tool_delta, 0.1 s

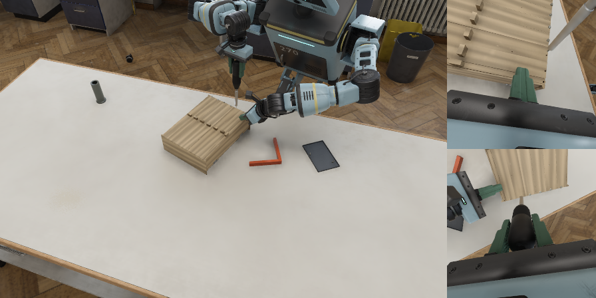R 36 824 1122, 0 100 0, -80 0 60, 36. L 61 995 1046, -57 70 43, 60 0 80, 0. Base. Camera 1107, -1 75 66, 100 2 0

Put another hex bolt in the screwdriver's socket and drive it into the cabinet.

R499496501500500500464 L500500500500500500500 B500500500
